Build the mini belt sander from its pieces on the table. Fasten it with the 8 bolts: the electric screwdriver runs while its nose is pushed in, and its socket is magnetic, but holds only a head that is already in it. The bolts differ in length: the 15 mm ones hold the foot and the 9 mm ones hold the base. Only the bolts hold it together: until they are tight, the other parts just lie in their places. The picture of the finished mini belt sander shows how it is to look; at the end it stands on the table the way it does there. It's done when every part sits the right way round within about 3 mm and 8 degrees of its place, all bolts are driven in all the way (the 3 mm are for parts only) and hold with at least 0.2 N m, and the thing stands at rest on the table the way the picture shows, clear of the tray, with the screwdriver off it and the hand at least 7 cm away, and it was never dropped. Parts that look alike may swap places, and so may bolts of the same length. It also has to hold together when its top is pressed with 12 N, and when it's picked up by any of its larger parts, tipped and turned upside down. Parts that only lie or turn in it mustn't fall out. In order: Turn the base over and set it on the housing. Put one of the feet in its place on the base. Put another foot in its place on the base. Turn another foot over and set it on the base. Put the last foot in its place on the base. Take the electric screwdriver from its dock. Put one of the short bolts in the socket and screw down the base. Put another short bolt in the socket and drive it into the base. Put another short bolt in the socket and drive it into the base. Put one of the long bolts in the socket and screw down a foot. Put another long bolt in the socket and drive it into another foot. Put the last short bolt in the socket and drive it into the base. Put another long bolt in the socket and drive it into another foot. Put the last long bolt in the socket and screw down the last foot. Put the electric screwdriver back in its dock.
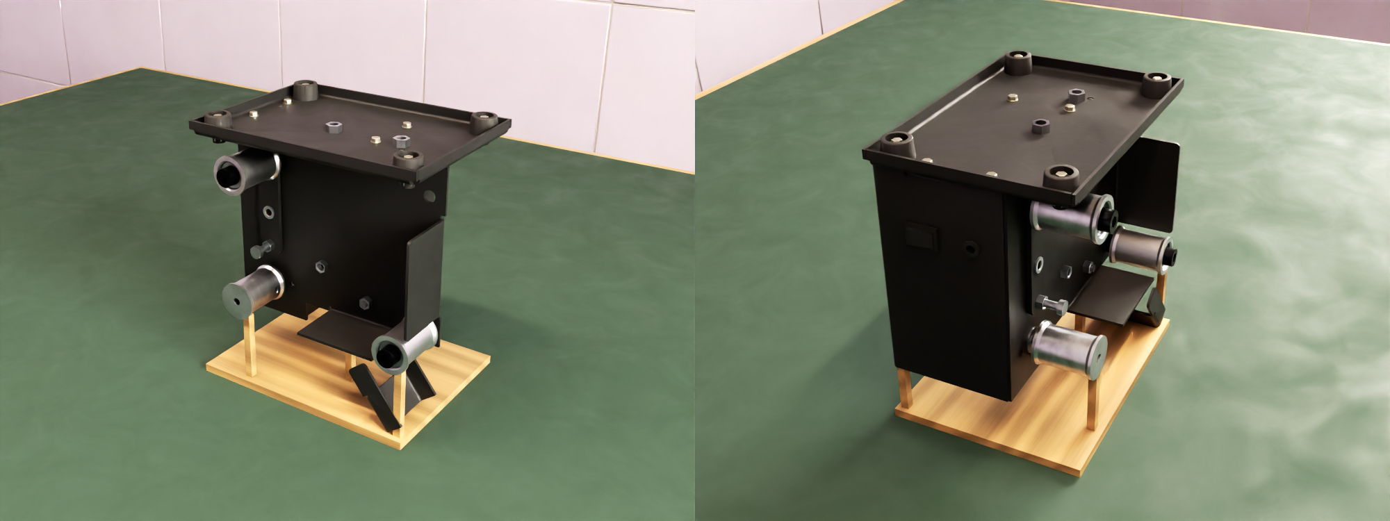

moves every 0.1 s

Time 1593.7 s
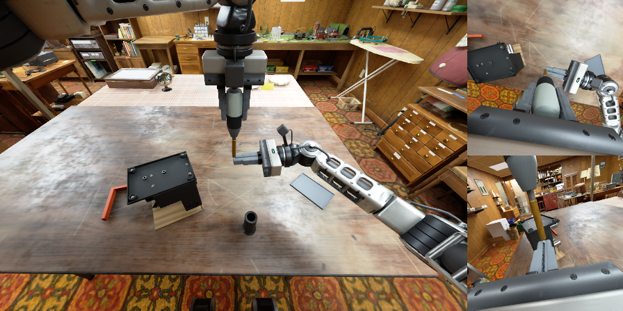C546 R499588329401513499500500600002e595580270 L500551329500600499600500501037e435502299 E500546

L500500499501511500500
L500500500500517500500
R500499500500500501500 L500500500500523500500
L500500500500526500500
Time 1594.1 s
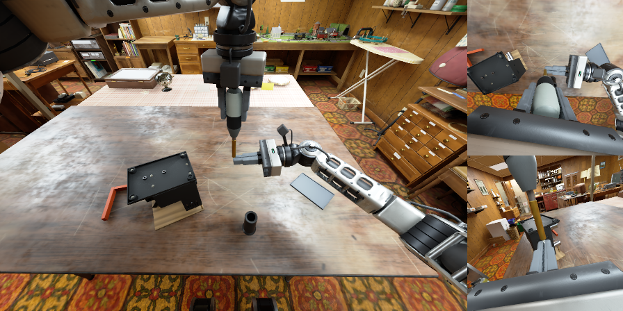C546 R499588329401513500500500600002e595580270 L500551329500600499597500476037e435503300 E500546

L499500500500527500500
L499500500500527500500
L499500500500527500500
L500500500500528500500
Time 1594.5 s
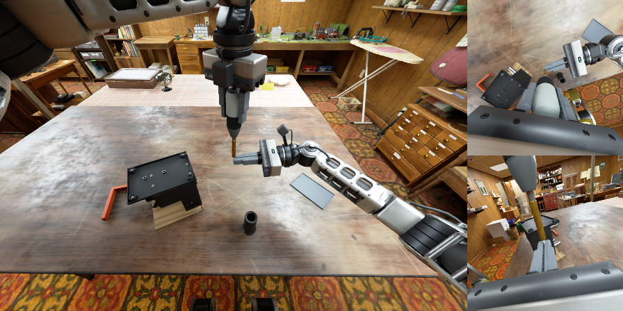C546 R499588329401513500500500600002e595580270 L500551329500600500583500444037e434505300 E500546

L500500500500528500500
L500499500500528500500
L500499499500528500500
L500499499500527500500
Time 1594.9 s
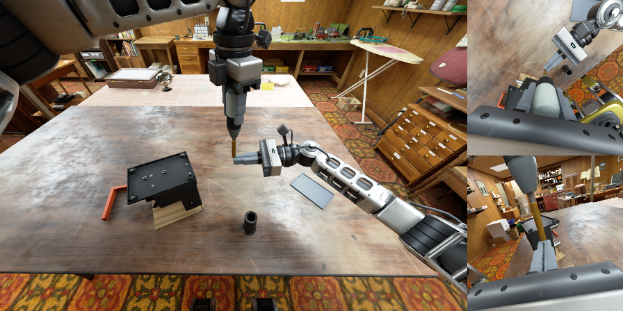C546 R499587329401512500500500600002e595580270 L499551329499600500548500412037e434507301 E500546

L499499500500527500500
L499499500500527500500
L500499500500526500500
L500499500500523500500
